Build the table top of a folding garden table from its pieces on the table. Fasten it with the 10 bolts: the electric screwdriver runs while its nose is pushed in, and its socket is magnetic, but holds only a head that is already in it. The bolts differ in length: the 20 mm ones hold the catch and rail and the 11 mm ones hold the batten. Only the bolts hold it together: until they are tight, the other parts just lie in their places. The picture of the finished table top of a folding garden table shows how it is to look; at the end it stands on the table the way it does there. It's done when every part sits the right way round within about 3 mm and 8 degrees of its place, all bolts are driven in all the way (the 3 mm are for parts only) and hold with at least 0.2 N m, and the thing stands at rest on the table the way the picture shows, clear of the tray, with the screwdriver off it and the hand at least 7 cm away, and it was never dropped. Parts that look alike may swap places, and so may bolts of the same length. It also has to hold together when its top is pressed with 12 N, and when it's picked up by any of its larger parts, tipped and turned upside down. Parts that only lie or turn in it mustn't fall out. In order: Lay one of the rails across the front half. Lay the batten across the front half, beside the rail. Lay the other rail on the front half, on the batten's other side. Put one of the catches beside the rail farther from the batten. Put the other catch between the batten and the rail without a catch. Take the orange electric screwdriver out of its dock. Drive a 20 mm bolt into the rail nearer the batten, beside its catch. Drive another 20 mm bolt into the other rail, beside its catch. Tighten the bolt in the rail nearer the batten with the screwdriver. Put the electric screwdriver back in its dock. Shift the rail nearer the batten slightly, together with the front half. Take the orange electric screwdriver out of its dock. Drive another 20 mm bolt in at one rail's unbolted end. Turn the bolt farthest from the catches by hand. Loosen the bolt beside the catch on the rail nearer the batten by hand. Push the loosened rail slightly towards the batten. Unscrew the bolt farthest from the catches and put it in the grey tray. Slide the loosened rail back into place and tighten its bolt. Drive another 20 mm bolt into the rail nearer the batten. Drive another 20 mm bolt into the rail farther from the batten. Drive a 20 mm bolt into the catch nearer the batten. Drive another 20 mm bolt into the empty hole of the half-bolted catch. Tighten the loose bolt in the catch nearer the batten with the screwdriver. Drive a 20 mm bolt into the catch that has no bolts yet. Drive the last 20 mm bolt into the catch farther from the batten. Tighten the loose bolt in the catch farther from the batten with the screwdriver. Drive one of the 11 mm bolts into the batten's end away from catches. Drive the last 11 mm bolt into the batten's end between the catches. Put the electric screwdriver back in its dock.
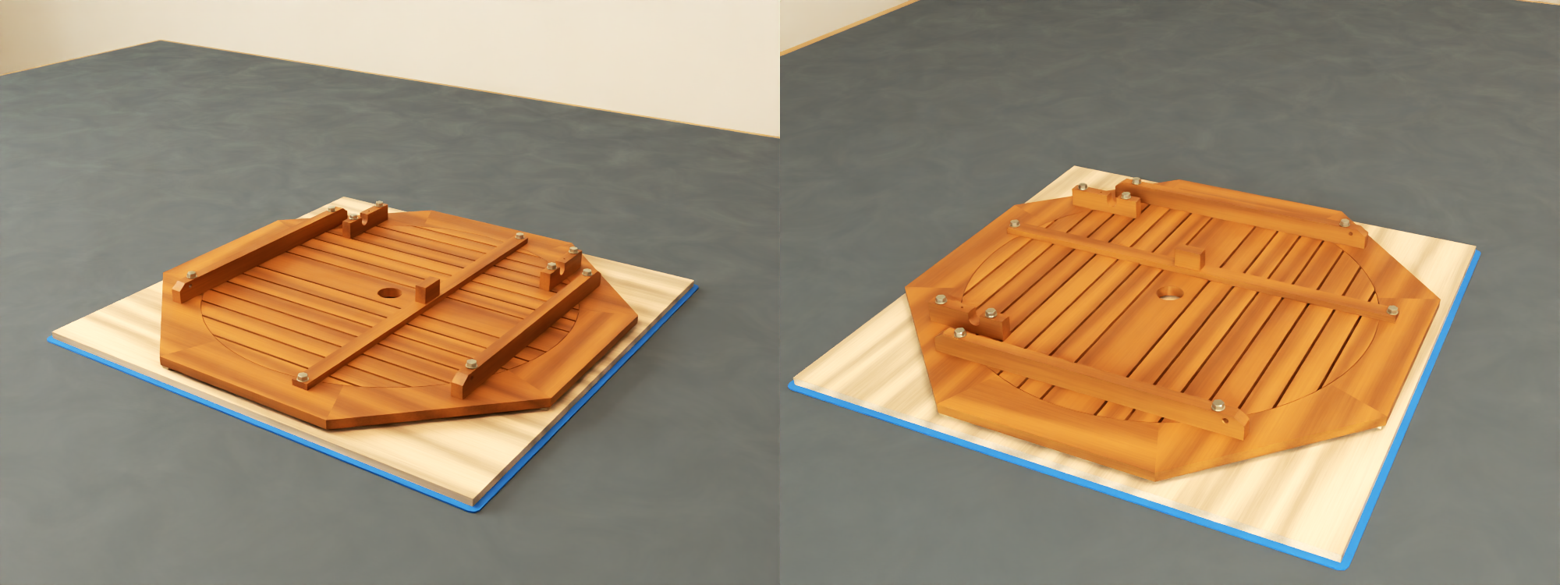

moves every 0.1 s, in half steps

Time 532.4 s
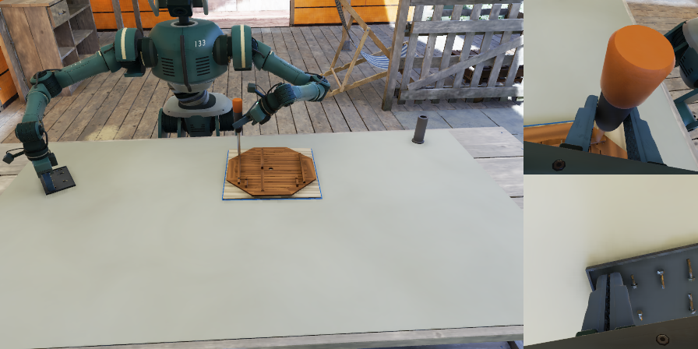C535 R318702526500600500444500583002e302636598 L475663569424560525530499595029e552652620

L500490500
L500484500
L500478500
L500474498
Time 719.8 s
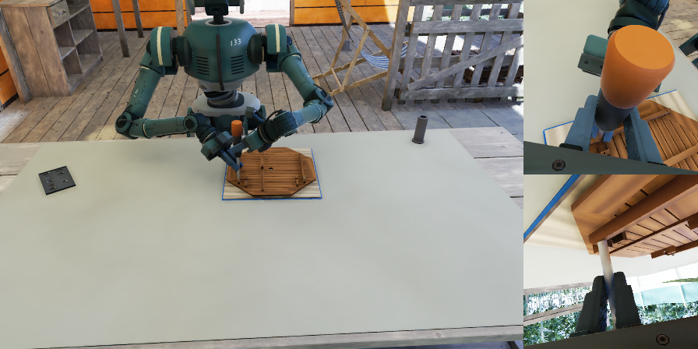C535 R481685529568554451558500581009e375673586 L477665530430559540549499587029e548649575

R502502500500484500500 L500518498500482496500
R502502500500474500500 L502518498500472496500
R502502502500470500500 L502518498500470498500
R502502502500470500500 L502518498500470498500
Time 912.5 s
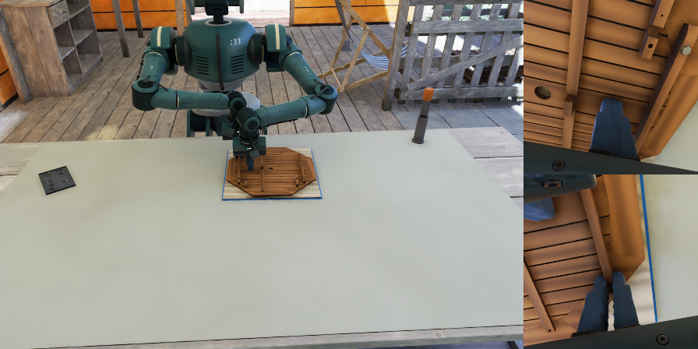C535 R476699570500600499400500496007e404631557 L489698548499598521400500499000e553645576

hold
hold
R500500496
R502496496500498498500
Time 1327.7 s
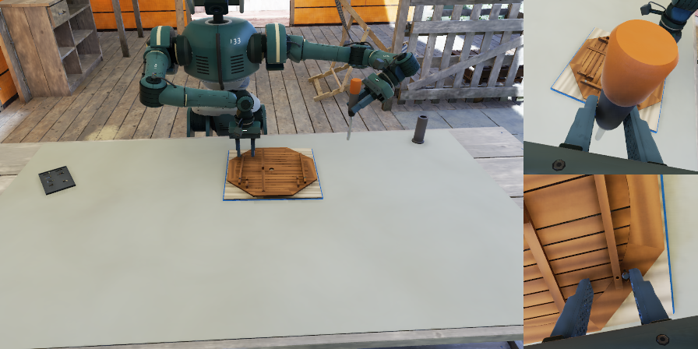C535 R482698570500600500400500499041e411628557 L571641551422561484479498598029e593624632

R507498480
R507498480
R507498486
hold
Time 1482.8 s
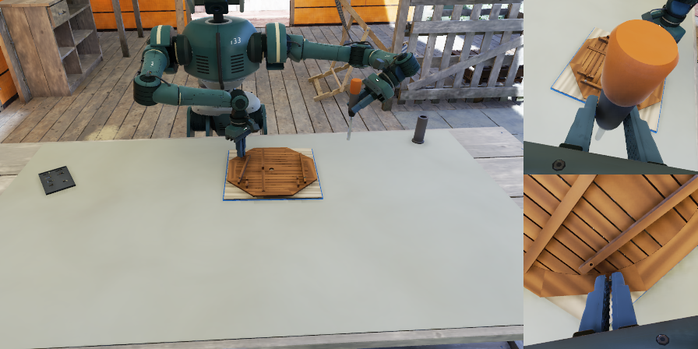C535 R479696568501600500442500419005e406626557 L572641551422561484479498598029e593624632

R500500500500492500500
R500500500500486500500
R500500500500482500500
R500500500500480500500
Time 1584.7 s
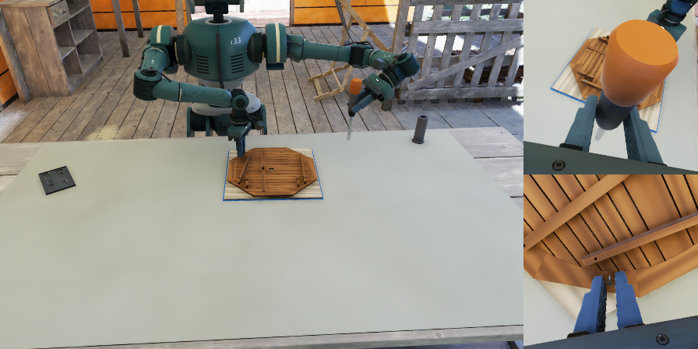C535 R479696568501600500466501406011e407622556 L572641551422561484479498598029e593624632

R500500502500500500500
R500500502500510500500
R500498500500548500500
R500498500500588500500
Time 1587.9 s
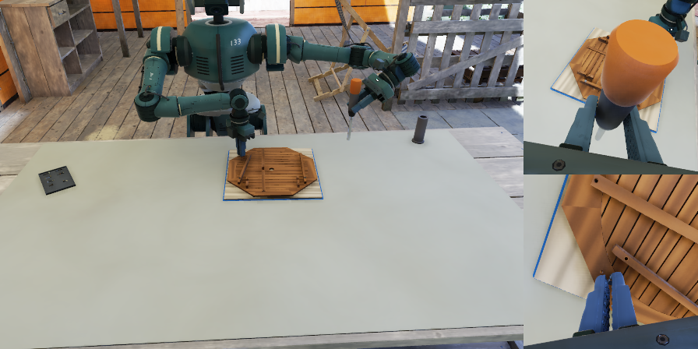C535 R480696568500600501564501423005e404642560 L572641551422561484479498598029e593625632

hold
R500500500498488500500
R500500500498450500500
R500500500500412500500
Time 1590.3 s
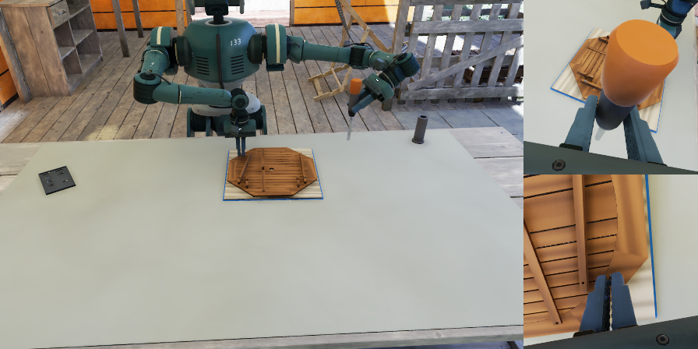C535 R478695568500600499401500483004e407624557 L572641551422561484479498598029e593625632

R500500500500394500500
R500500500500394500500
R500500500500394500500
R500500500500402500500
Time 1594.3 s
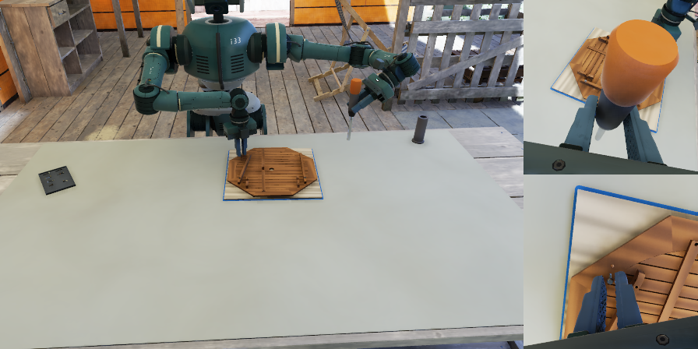C535 R480695569499600500594500533011e405635558 L572641551422561484479498598029e593624632

R500500500500608500500
R500500500500606502500
R500500500500606502500
R500500500500606500500
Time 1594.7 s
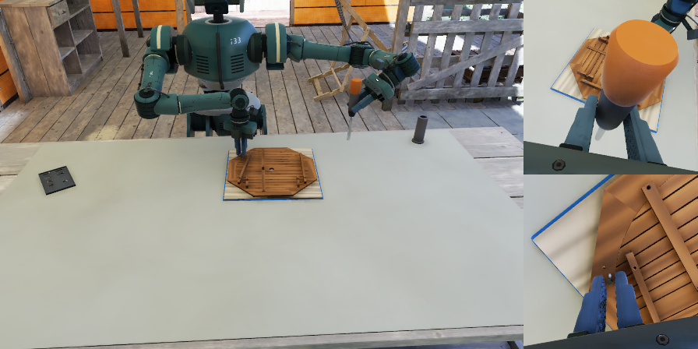C535 R480695569499600501589501455011e405639559 L572641551422561484479498598029e593624632

R500500500500586500500e498510502
R500500500500544500500
R500500500500512500488
hold
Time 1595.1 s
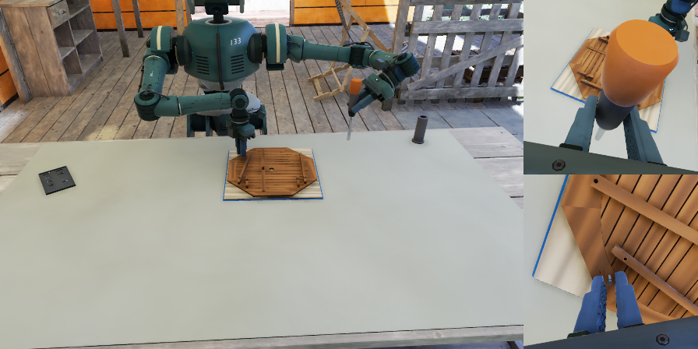C535 R480695568500600501565501424008e405641560 L572641551422561484479498598029e593624632

hold
R500500500498500500500
R500500500498480500500
R500500500500438500500
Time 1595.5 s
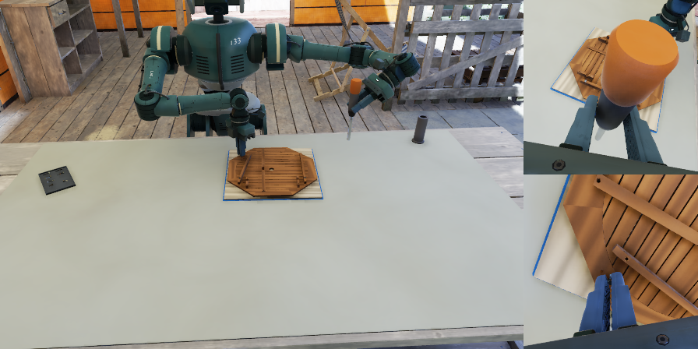C535 R480695568500600500569500427004e405640560 L572641551422561484479498598029e593624632

R500500498500406500500
R500500498500394500500
R500500498500394500500
R500500498498394500500
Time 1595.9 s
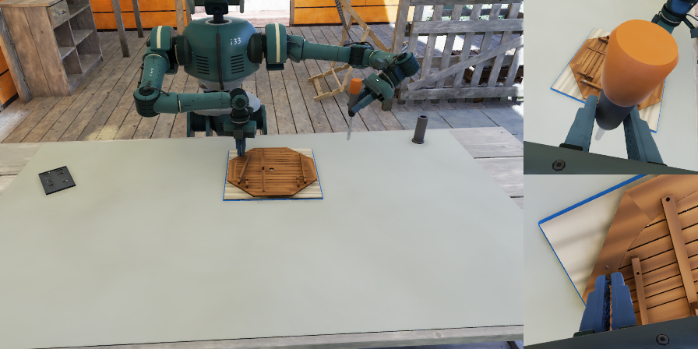C535 R480695569499600501600501494004e405636559 L572641551422561484479498598029e593624632

R500500500498392500500
R500500498498392500500
R500500498500394500500
R500500498500394498500
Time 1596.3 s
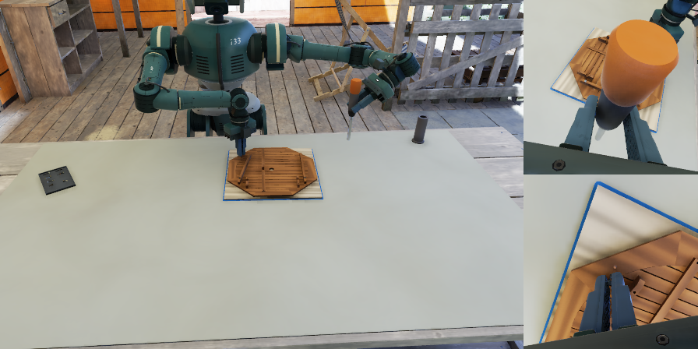C535 R479695569499600500573501568004e405632558 L572641551422561484479498598029e593624632

R500500498500394498500
R500500498498392500500
R500500500498392500500
R500500500500394500500
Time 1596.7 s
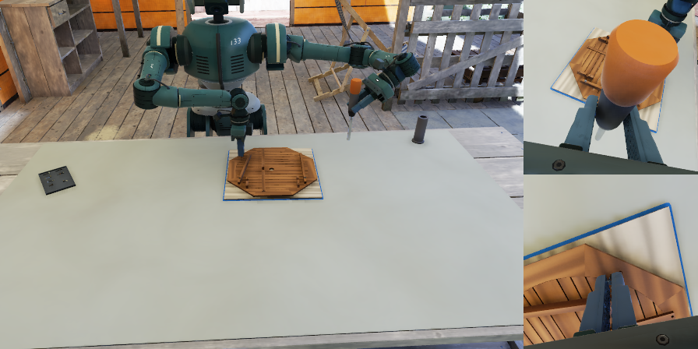C535 R479695569499600499502501600004e406629557 L572641551422561484479498598029e593624632

R500500500500394500500
R500500500500392500500
R500500500500392500500
R500500500500394500500
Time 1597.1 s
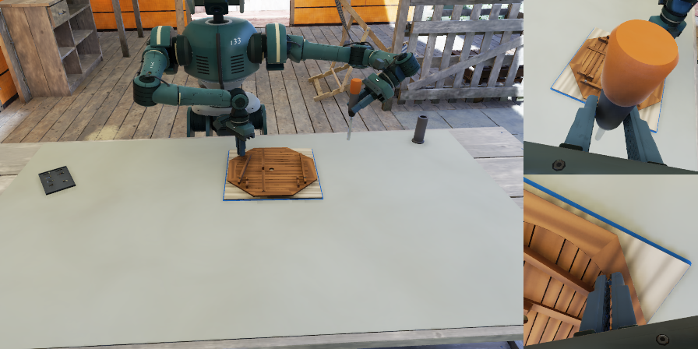C535 R478695569500600499429501570004e406626557 L572641551422561484479498598029e593624632

R500500500500394500500
R500500500500392500500
R500500500500392500500
R500500500500394500500
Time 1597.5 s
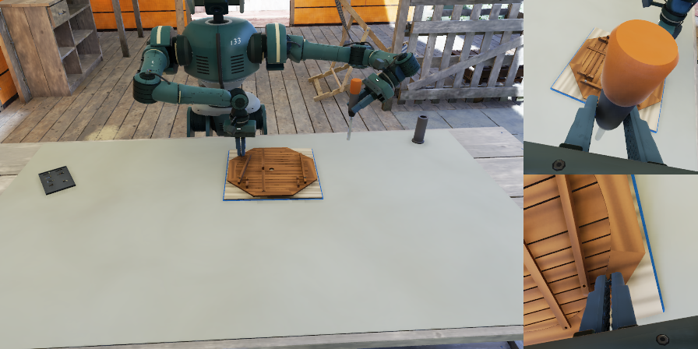C535 R478695568501600499400501498004e406624557 L572641551422561484479498598029e593624632

R500500500500394500500
R500500500500394500500
R500500500500392500500
R500500500498392500500
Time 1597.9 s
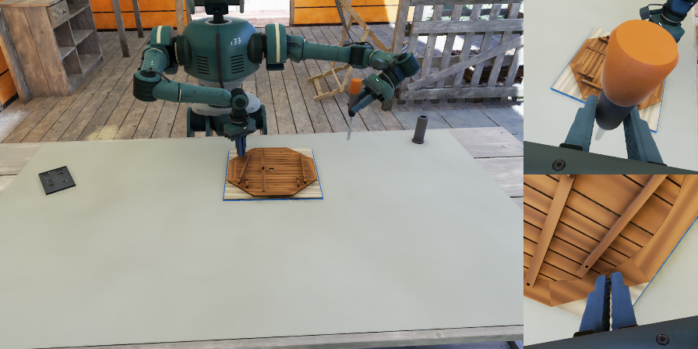C535 R479695568501600500432501426004e407622556 L572641551422561484479498598029e593624632

R500502498498414500500
R500502498500456500500
hold
hold
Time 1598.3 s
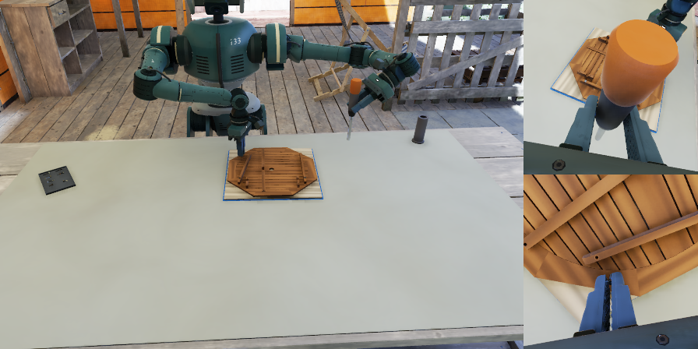C535 R479695568500600500467501406004e407621556 L572641551422561484479498598029e593624632

hold
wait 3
R500502500500500500514
R500502500500500500507
hold
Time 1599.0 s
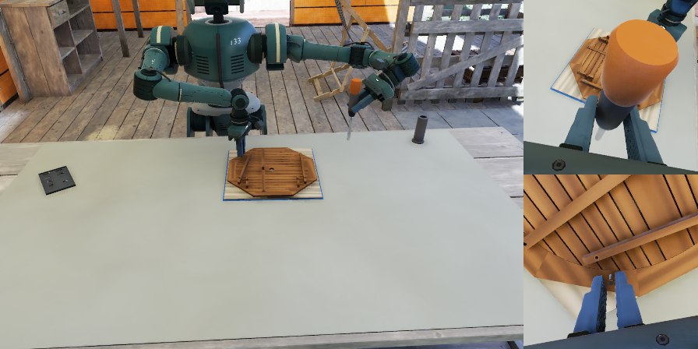C535 R479695568500600501467501406015e407622556 L572641551422561484479498598029e593624632

hold
R500498500498504500500
R500500500500538500500
R500500500500580500500
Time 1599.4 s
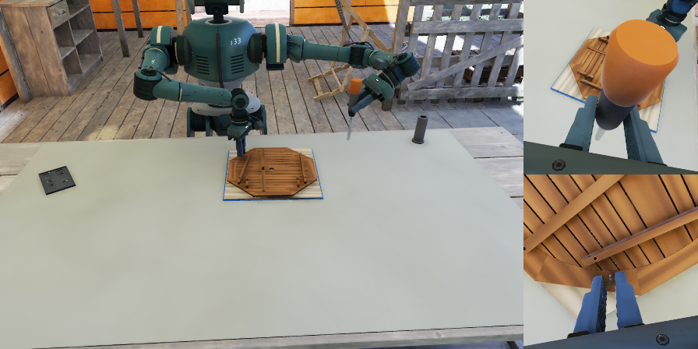C535 R479695568500600500456500410011e407622556 L572641551422561484479498598029e593624632

R500500500500602500500
R500500500500606500500
R500500500500606500500
R500500500500606500500
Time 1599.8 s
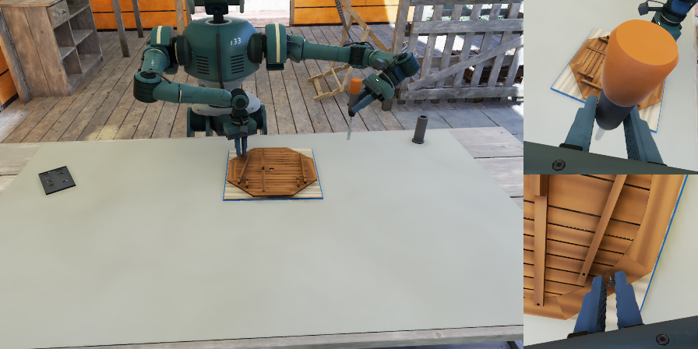C535 R479695568500600500406500467011e407624557 L572641551422561484479498598029e593624632

R500500500500606500500
R500500500500608500500
R500500500500608500500
R500500500500606500500
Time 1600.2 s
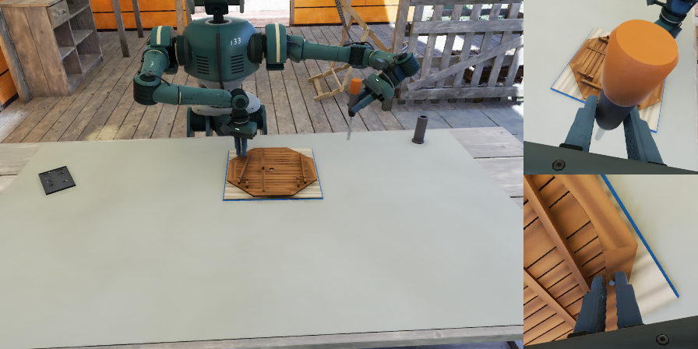C535 R478695569500600500411500546011e406626557 L572641551422561484479498598029e593624632

R500500500500606500500
R500498500500606500500
R500500500500606500500
R500500500500608500500
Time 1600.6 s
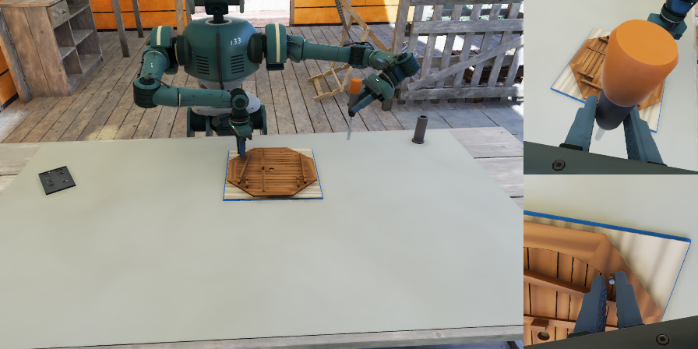C535 R479695569500600500471500596011e406629557 L572641551422561484479498598029e593624632

R500500500498608500500
R500500500498606500500
R500500502500606500500e500508500
R498500502500606500500
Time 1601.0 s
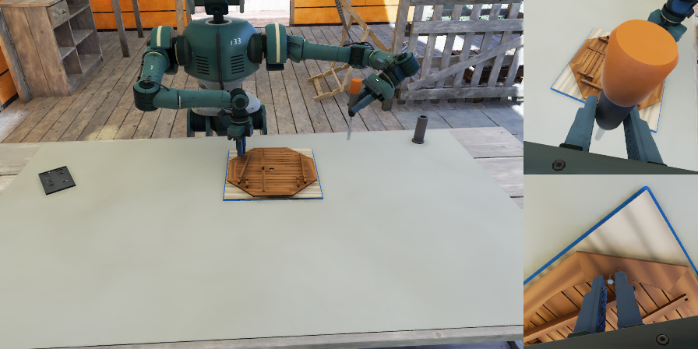C535 R479695569500600500549501587011e405631557 L572641551422561484479498598029e593625632

R498498502500606500500
R500500500500608500500
R500502500500608500500
R500502500500606500500
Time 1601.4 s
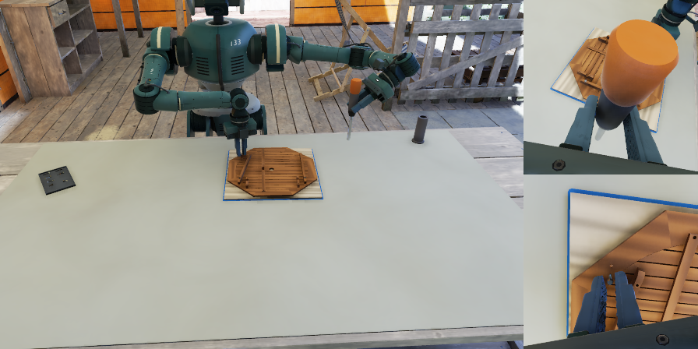C535 R480695569499600500597500525011e405634558 L572641551422561484479498598029e593625632

R500500500500606500500
R500500500500608500500
R498500500500608500500
R500500500500604500500
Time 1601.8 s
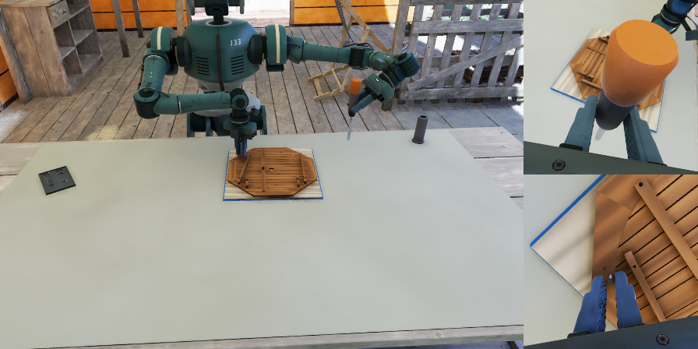C535 R480695569500600500585500447011e405639559 L572641551422561484479498598029e593625632

R500500500500570500500
R500500502500528500488
hold
hold
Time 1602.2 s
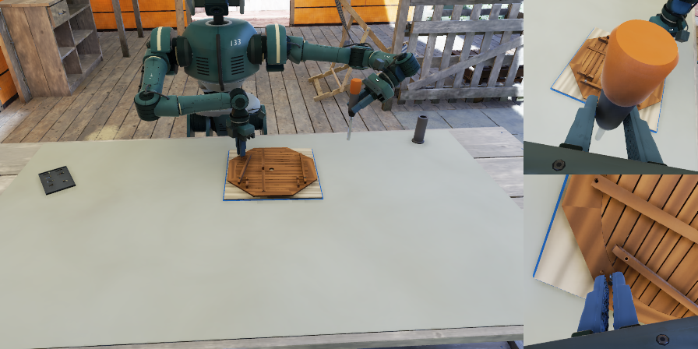C535 R480695568500600500564500423006e405641559 L572641551422561484479498598029e593625632

hold
R500500500500496500500
R500500500500464500500
R500500500500422500500
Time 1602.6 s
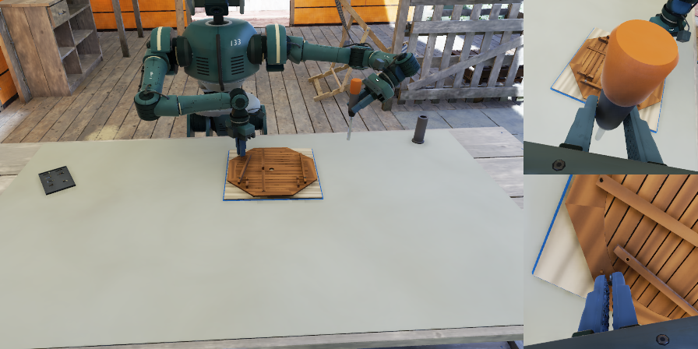C535 R480695569500600500572500431006e405640559 L572641551422561484479498598029e593625632

R500500500500398500500
R500500500500394500500
R500500500500394500500
R500500500500394500500
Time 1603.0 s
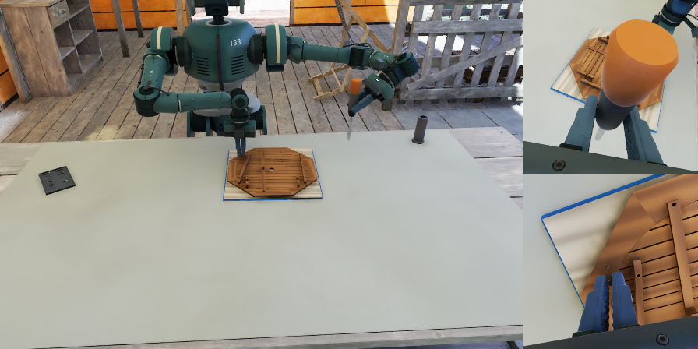C535 R480695569499600500600501502006e405636558 L572641551422561484479498598029e593625632

R500500498500392500500
R500500498500392500500
R500500498500394500500
R500500498500394498500
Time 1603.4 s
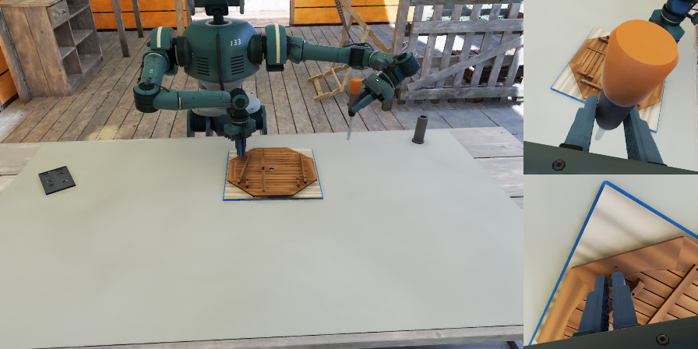C535 R479695569499600500568501574006e405632557 L572641551422561484479498598029e593625632

R500500498500394498500
R500498498498392500500
R500498498498392500500
R500498498498394500500
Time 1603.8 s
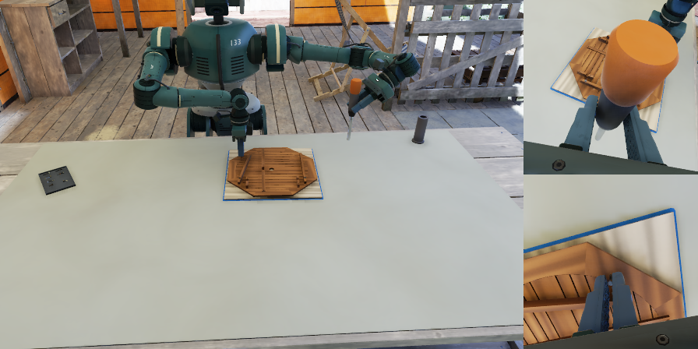C535 R479695569499600500494500600006e406629557 L572641551422561484479498598029e593625632

R500498498500394498500
R502498498500392500500
R500498500500394500500
R500498500498394498500
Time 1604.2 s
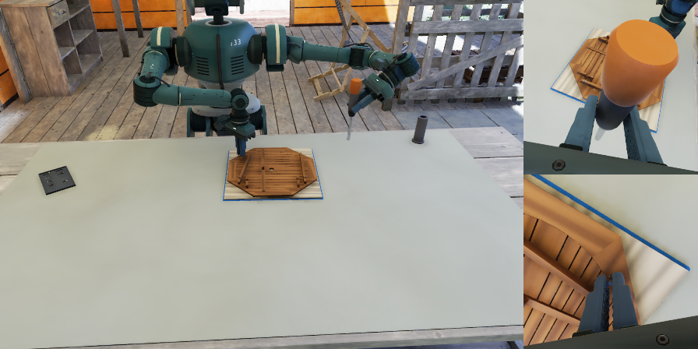C535 R478695569499600500424500565006e406627557 L572641551422561484479498598029e593625632

R500498500500392498500
R500498500500392500500
R500498500500394500500
R500500500498394500500
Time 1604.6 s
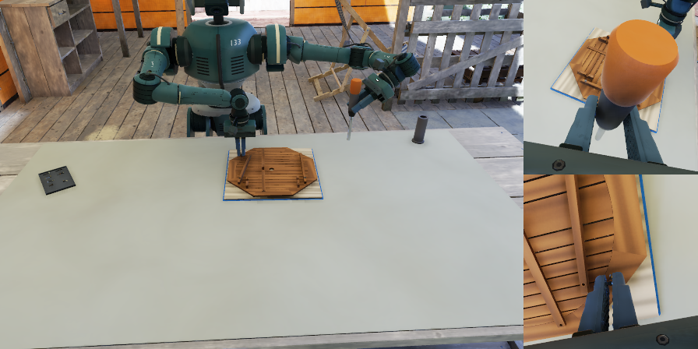C535 R478695568501600500401501490006e406625557 L572641551422561484479498598029e593625632

R500500500498394500500
R500500500500392500500
R500500500500392500500e506484500
R500500500500396500500
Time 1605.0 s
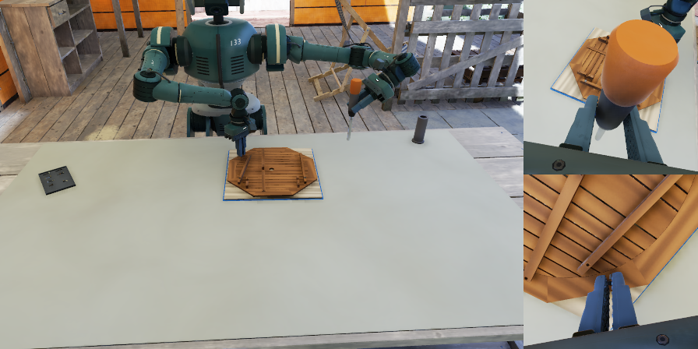C535 R479695568501600500439501421005e407622556 L572641551422561484479498598029e593624632

R500500500500430500500
R500500500500472500500
hold
hold
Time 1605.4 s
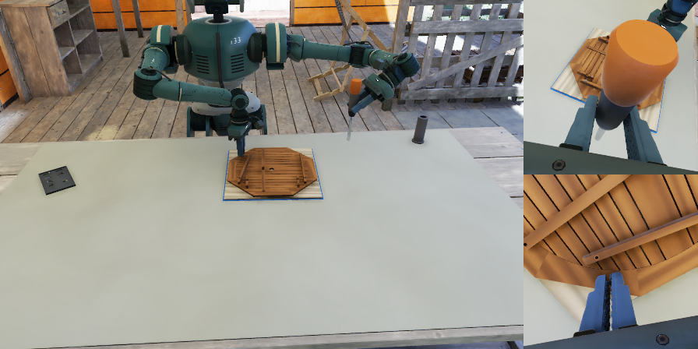C535 R479695568501600500466500406004e407621556 L572641551422561484479498598029e593624632

hold
hold
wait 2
R500500500500500500514
R500500500500500500507
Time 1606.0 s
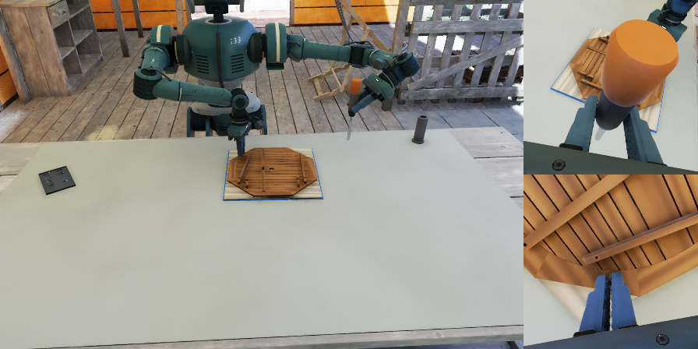C535 R479695568501600500466500406005e407621556 L572641551422561484479498598029e593624632

hold
hold
R500500500500508500500
R498500500500544500500
